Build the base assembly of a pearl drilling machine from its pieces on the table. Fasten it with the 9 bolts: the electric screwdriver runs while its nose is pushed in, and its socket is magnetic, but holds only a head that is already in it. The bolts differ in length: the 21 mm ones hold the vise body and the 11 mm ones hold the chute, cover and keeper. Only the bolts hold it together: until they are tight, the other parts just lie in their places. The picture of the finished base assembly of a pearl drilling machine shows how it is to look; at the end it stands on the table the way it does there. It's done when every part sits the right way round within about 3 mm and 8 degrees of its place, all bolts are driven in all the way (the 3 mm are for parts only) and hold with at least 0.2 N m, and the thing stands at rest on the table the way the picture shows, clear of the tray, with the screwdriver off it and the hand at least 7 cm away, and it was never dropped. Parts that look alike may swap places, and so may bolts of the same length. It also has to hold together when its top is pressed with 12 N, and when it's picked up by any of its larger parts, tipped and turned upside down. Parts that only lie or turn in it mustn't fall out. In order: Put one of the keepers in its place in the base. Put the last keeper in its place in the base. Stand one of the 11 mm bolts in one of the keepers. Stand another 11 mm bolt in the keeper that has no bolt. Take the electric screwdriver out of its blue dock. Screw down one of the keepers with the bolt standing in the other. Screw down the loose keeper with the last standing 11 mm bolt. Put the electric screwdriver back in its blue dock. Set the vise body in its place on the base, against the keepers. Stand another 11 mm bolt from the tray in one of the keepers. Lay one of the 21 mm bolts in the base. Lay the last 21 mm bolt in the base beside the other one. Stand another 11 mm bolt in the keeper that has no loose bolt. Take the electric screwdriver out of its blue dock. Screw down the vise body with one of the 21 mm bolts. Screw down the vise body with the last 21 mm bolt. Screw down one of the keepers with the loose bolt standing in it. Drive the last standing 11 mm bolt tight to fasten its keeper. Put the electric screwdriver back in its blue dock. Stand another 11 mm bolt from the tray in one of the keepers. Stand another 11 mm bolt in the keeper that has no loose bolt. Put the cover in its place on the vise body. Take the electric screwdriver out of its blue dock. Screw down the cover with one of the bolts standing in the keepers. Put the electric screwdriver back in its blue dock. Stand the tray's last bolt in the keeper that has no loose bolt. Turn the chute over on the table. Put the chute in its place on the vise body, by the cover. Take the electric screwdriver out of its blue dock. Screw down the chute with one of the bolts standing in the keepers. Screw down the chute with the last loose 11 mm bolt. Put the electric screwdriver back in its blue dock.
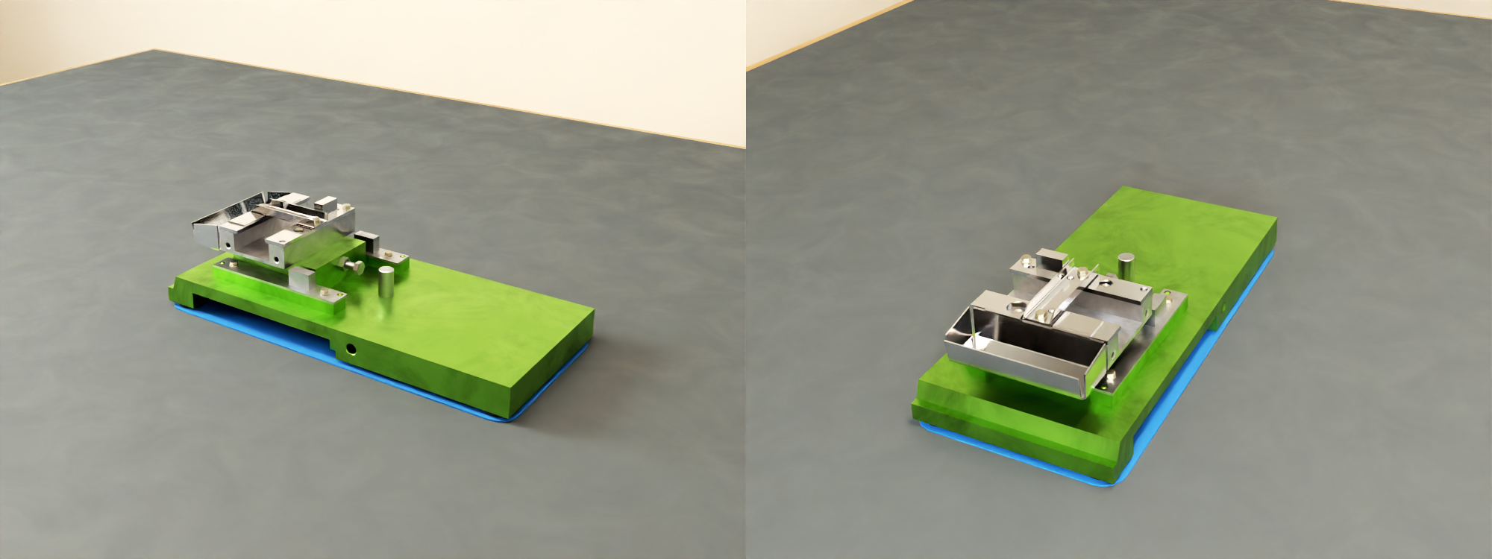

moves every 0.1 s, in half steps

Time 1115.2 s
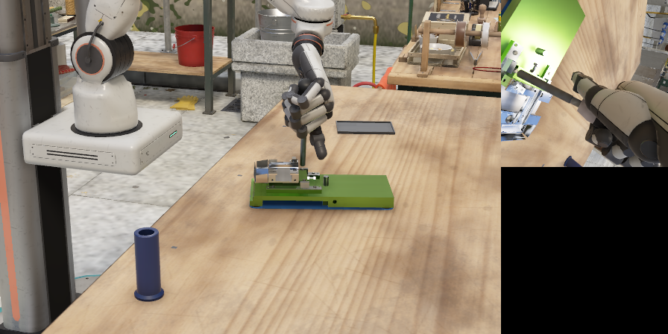C519 R515624637429551452568535436000t593635613i531555599m508552585r484552582l459562592e452522716

hold
hold
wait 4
R497498501
R497502501
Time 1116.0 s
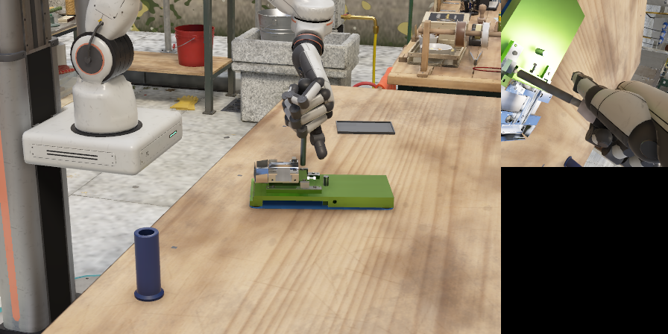C519 R515624637429552452568534436000t593635613i531555599m508552585r484552582l459562592e452522716

R498504499
R499504497
R497504497
R497504497
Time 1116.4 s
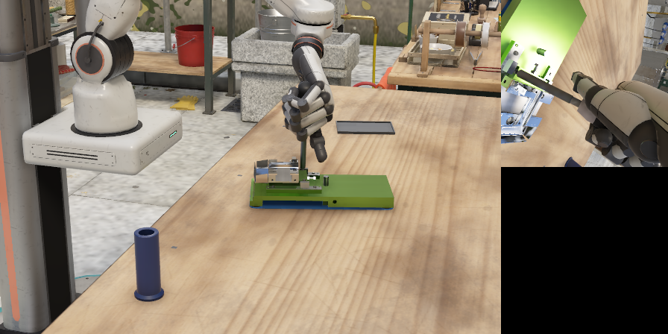C519 R515625636429552452568535436000t593635613i531555599m508552585r484552582l459562592e453522715

R498504495
R498504495
R497504497
R497496501
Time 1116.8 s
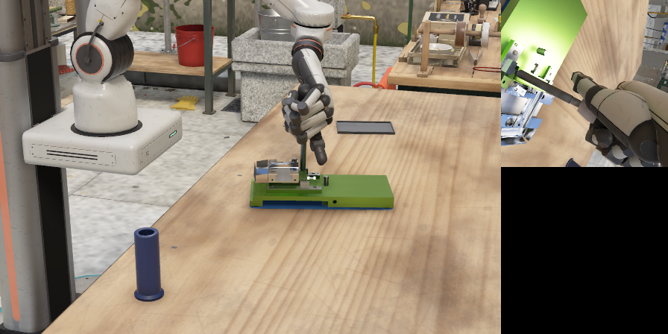C519 R515626636429552453568535436000t593635613i531555599m508552585r484552582l459562592e454523715

Rr500501497
Ri500500496
hold
hold
Rl500500499
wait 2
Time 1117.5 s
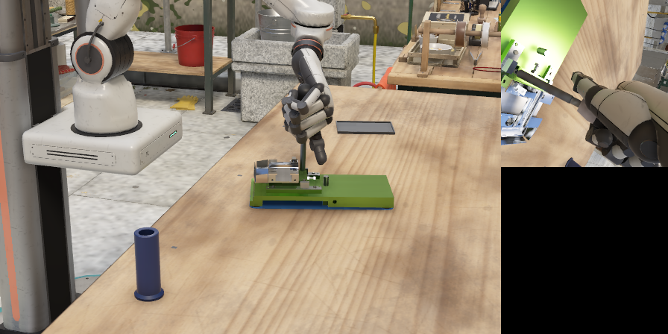C519 R515626636429552452568534436000t593635612i531555599m508552585r484552582l459562592e453523715

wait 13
R497498501
hold
R497498503
R498498504
R501500503
R501500503
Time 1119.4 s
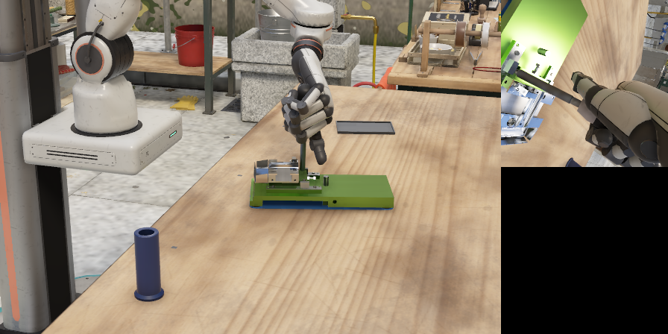C519 R515626636429552452568534436000t593635612i531555599m508552585r484552582l459562592e453523715

R501500503
R499498502
R499498502
R497498503
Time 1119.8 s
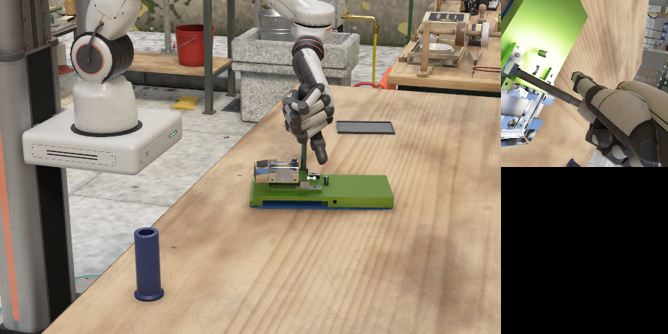C519 R515626636429552453568535436000t593635612i531555599m508552585r484552582l459562592e453523715

hold
R494498504
Rr499501497l500500499
hold
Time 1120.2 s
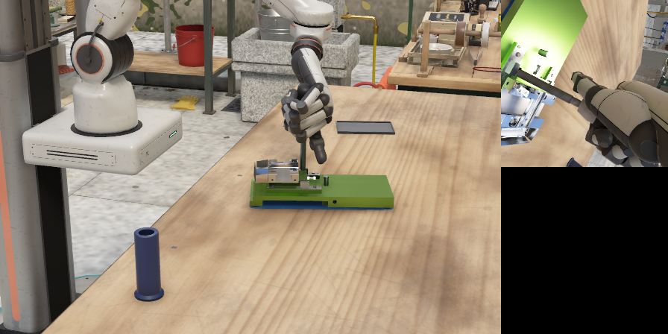C519 R515626637429552453568534435000t593635612i531555599m508552585r484552582l459562592e453522715

R497498503
R498498504500498500500
R500498504
hold
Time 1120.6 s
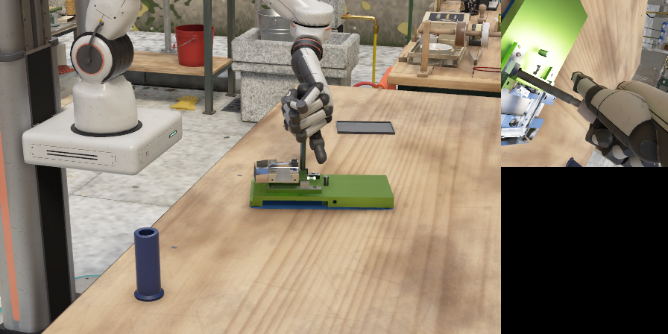C519 R515626637429552452568534435000t593635613i531555599m508552585r483552581l459562592e453522716

Rl500500499
hold
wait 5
R498496510496498500500
R499490519485498500500
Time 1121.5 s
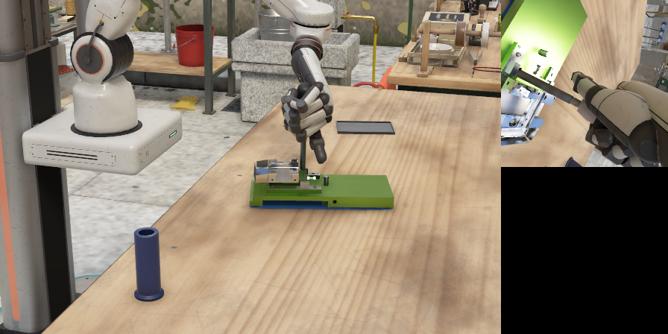C519 R515626638429551451568533435000t593635612i531555599m508552585r483552581l459561592e453522716

R501486524480498500500
R500484526480498502500
R500486526477498503500
R500486526477498503500
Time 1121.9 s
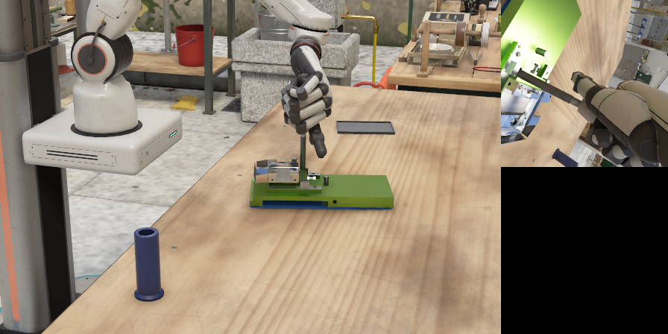C519 R515622642429542443569521430000t593635612i531555599m508552585r483552581l459561592e455523719

R498488525480498502500
R499488523480500502500
R499490517484500502500
R500494506m499501497
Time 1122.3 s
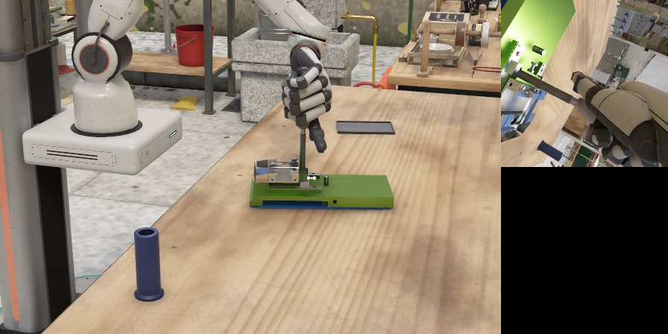C519 R515620646429532437569511428000t593635612i531555598m508552584r483552581l459561591e458524722

R497496497i500500496
hold
Rm500501497
hold
hold
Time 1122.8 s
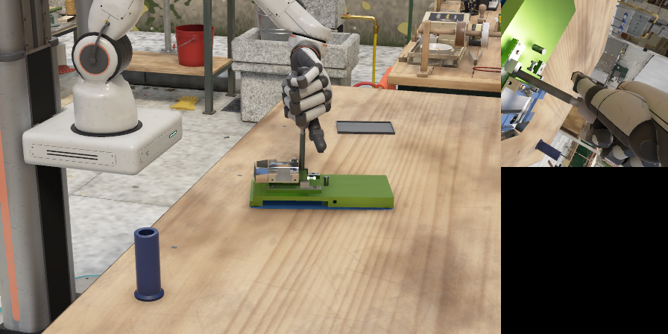C519 R515619646429531437569512428000t593635612i531554598m508552584r483552581l459561591e458524722

Rl500500499
Rm500501496r500501497
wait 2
Rl500500499
R498500499
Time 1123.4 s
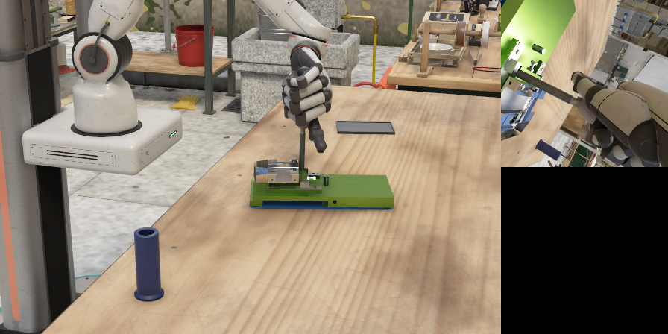C519 R515619646429531437569512428000t593635612i531554598m508552584r484551581l459561591e458524722

R498504499
R498506499
R496508500i500500496
hold
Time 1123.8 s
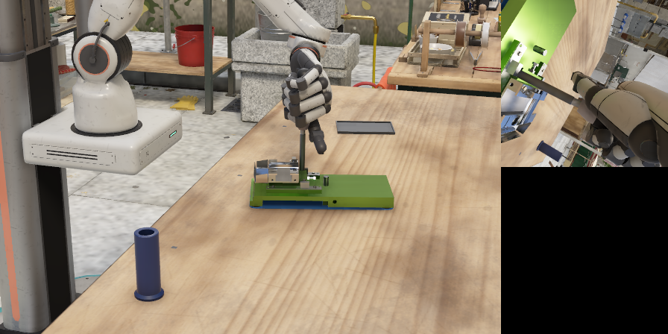C519 R515620646429532437569511428000t593635612i531554598m508552583r484551581l459561591e458524721

R497502501
hold
hold
hold
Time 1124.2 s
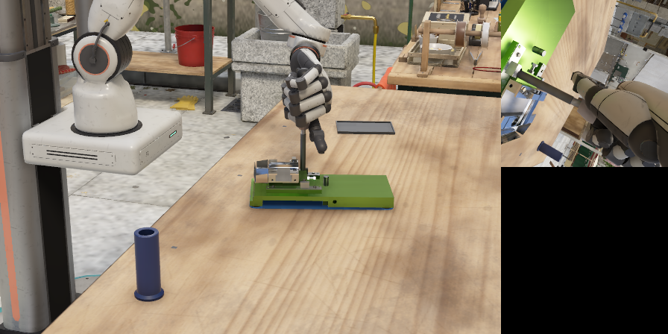C519 R515620646429533437569511428000t593635612i531554597m508552583r484551581l459561591e458524721

hold
Rl500500499
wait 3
R497498501
R497486501
R498474499
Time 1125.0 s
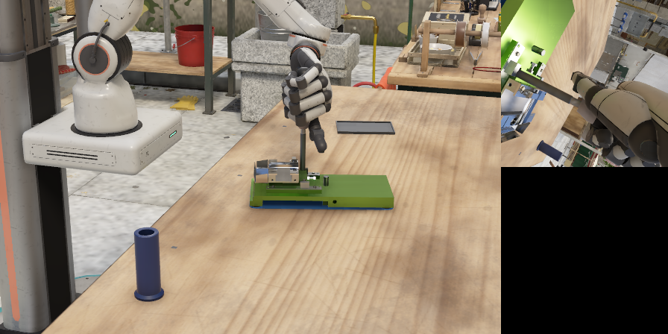C519 R515619646429532437569511428000t593635612i531554597m508552583r484551581l459561591e458524722

R502466496
R500472494
R500484496500500500500
hold
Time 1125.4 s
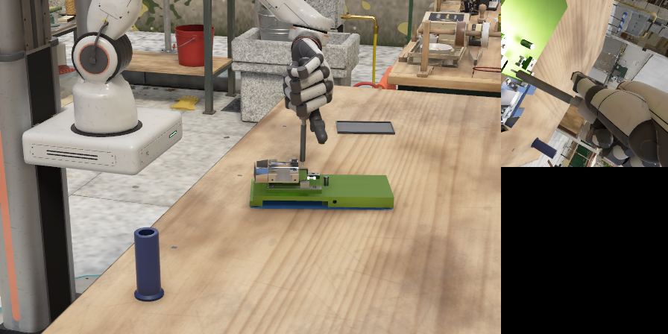C519 R515614645429531437569512428000t593635612i531554597m508552583r484551581l459561591e456523722

hold
hold
hold
hold
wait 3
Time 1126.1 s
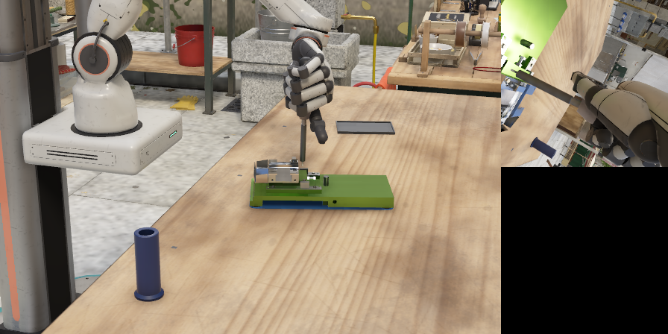C519 R516614645429530437569512428000t593635612i531554597m508552583r484551581l459561591e456523722

hold
hold
hold
hold
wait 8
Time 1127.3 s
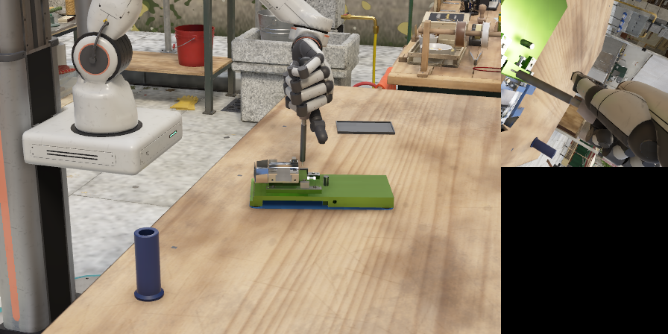C519 R516614645429530437569512428000t593635612i531554597m508552583r484551581l459561591e456523722

hold
hold
hold
hold
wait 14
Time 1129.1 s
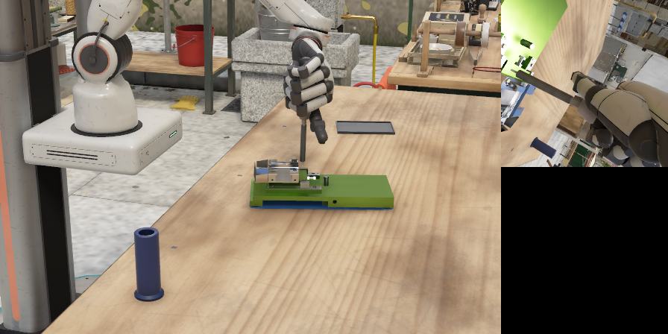C519 R516614645429530437569512428000t593635612i531554597m508552583r484551581l459561591e456523722

hold
hold
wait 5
R498496499
R497482492505492498500
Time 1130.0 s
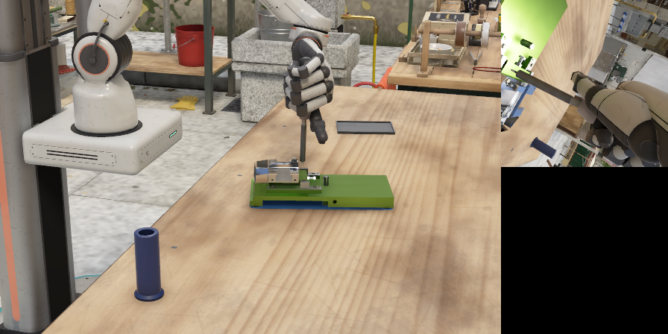C519 R516614645429530437569512428000t593635612i531554597m508552583r484551581l459561591e456523722

R495468485508482497500
R501468477509474499500
R512480472511468505500
R518488473513466505500
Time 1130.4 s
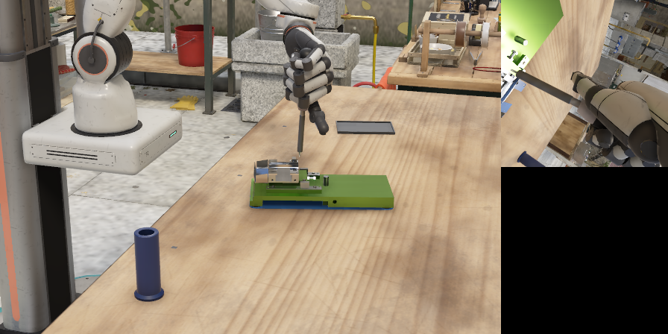C519 R518609640440533427580517442000t593635612i531554597m508552583r484551580l459561591e445519722

R517490475513464505500
R518492477513462505500
R517494481512462503500
R518496484512462503500
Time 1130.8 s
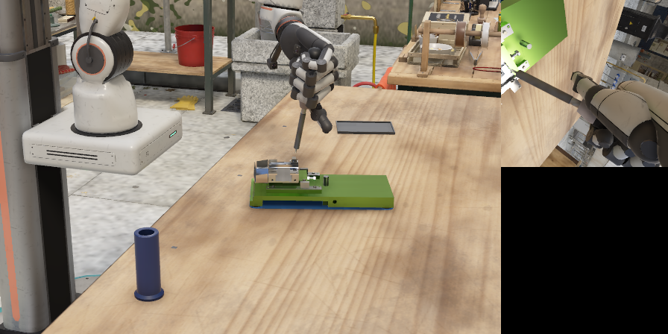C519 R523608634459536416591526467000t593635612i531554597m508552583r484551580l459561591e435516723

R519498486512462503500
R522500490510462502500
R523502492510460502500
R521502496508460501500
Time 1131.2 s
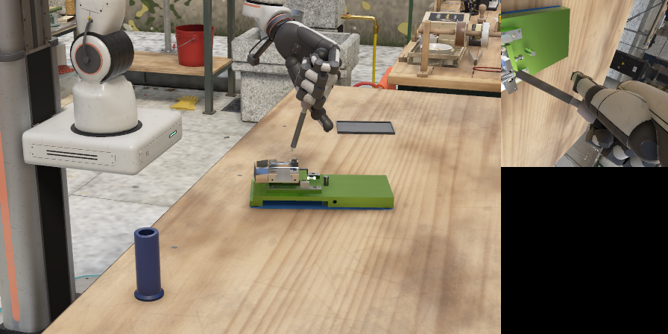C519 R529609631482540410595531495000t593635612i531554597m508552583r484551580l459561591e429515723

R520500498509462499500
R519502501508460501500
R516500503506460500500
R513502505507462499500
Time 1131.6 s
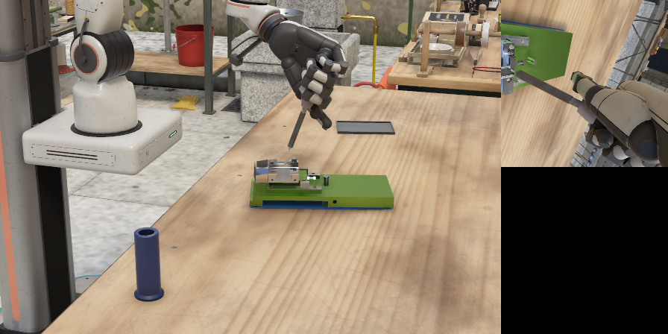C519 R535609632508544410591533524000t593635612i531554597m508552583r484551580l459561591e424514724

R512502507506462500500
R511504511506460500500l500500499
R510504513505462498500
R509502515504462495500
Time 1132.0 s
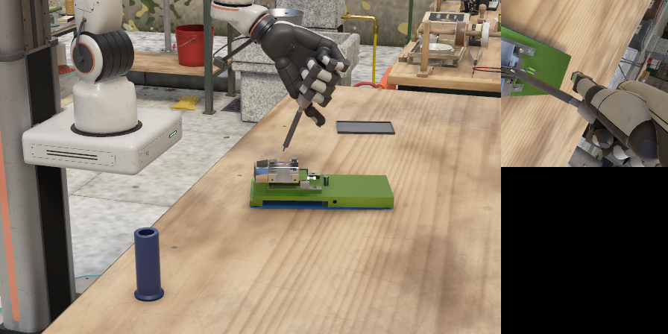C519 R540610634533546418580532550000t593635612i531554597m508552583r484551580l459560591e423514724

R506502518505462498500
R500500520505462498500
R500498520503462497500l500500498
R498500521502462496500
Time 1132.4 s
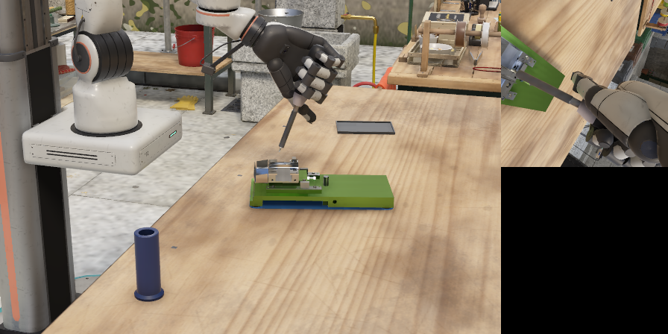C519 R542610640556546431563530571000t593635612i531554597m508552583r484551580l459560591e423514722

R496502520502462494500
R494500519504462495500
R492498518502462494500r499501497
R485502520503464493500
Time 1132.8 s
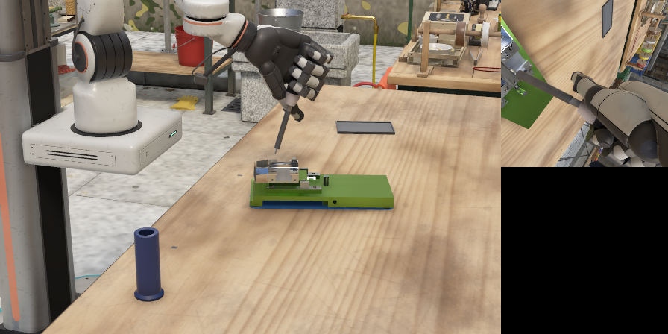C519 R541610646575543450542527587000t593635612i531554597m508552583r484551580l459560590e426515718

R481508518503466493500
R485516509503476497500
R491522501506488500500m500501497
R497516497
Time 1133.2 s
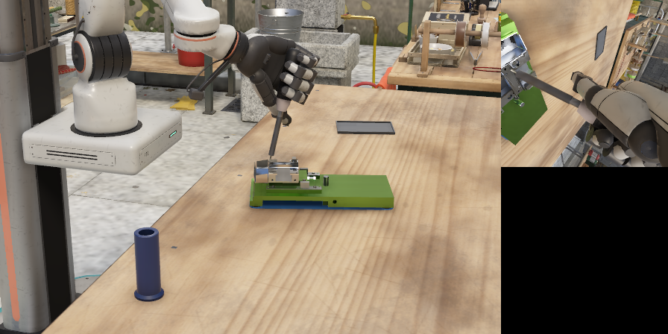C519 R539613649584541466526523594000t593635612i531554597m508552583r483551580l459560590e429517711

hold
R499498502501500503500
R497498503500500504500
R497498501
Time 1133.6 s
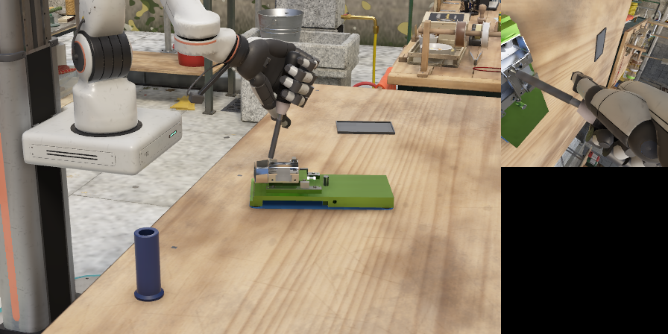C519 R539614649584542466526523594000t593635612i531554597m508551583r483551580l459560590e430517710

hold
hold
hold
hold
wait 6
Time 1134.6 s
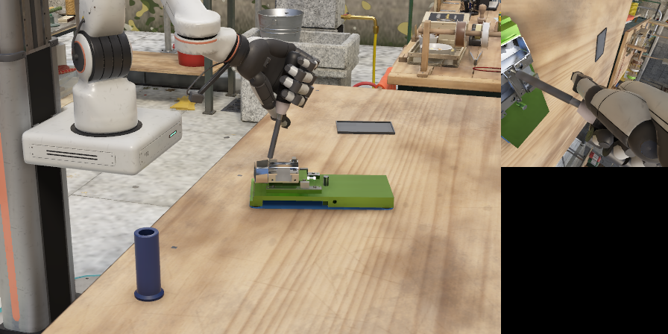C519 R539614649584543466526523594000t593635612i531554597m508551583r483551580l459560590e430517710

hold
hold
hold
hold
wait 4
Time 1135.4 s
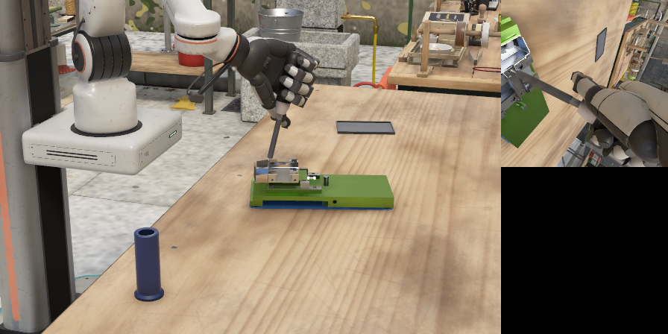C519 R539614649584543466526523594000t593635612i531554597m508551583r483551580l459560590e430517710

R502498501
R505500498
R505502498
R503502499
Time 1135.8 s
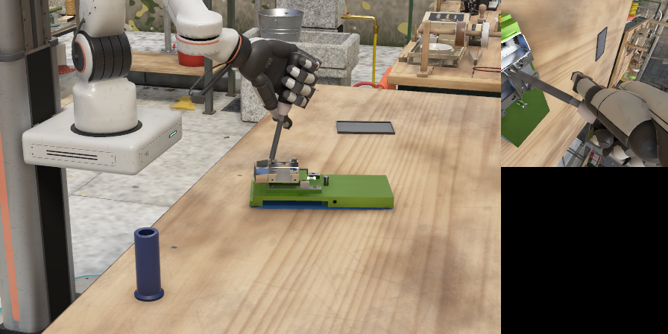C519 R540614648584543466526523594000t593635612i531554597m508551583r483551580l459560590e431517710

R500500500
R498500499
R497502501
R497502501
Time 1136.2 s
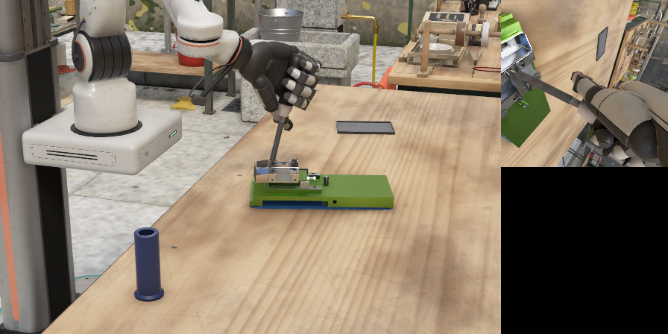C519 R540615648584543466526523594000t593635612i531554597m508551583r483551580l459560590e431517709

hold
R498502499
hold
R499502502
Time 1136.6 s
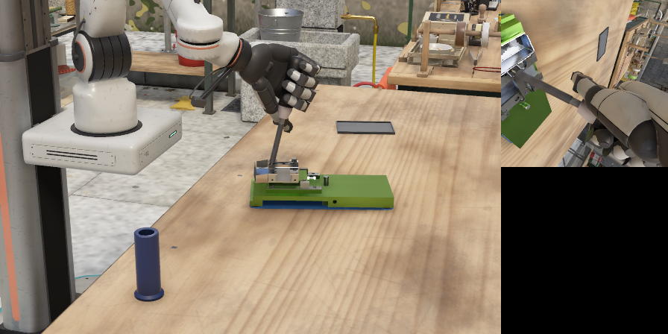C519 R540616648584543466526523594000t593635612i531554597m508551583r483551580l459560590e431517709

R499500502
hold
Rm499501497
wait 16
R499498502
R499500502
hold
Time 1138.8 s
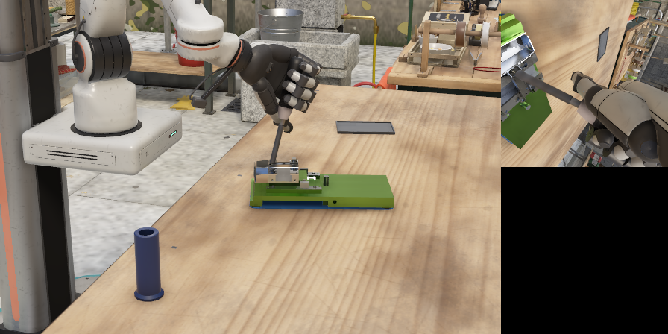C519 R540616648584543466526523594000t594635612i531554597m507551583r483551580l459560590e431517708

R494498498503500497500
R487494495506500492500
R482492490508500486500i500500496
R480492490509500484500
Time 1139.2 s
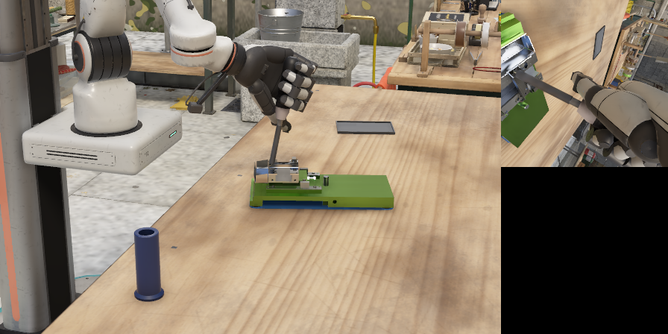C519 R539616647586540467527520594000t594635612i531554597m507551583r483551580l459560590e431518707

R479494489509500484500
R479496489509498484500m500501497l500500499
R479498489509498484500
R480500490508500486500
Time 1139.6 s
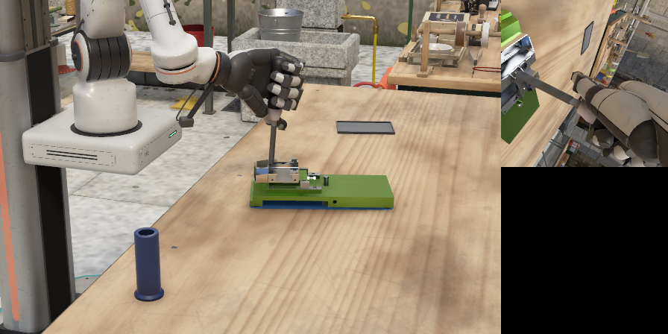C519 R534613645591531470528508596000t593635612i531553596m508551582r483551579l459560590e431519702

R483502493505500489500
hold
hold
hold
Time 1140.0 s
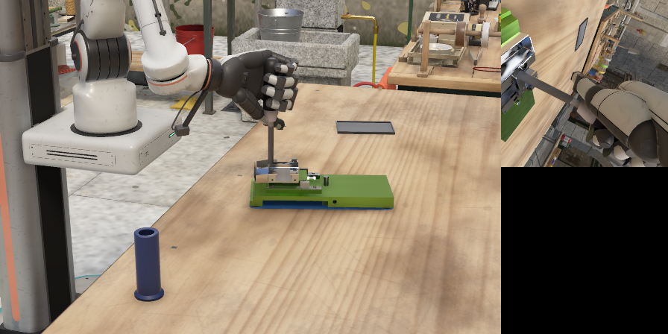C519 R532613644592527471529504596000t593635612i531553596m508551582r483551579l459559590e431520699

hold
hold
R497502501l500500498
hold
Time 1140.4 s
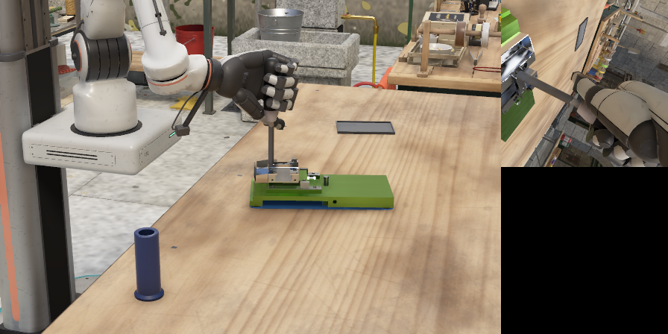C519 R533613644592527471529504595000t593635612i531553596m508551582r483551579l460559590e431520699

hold
Rm500501497
hold
hold
Rr500501497
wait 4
Rm500501497
hold
R497506501
hold
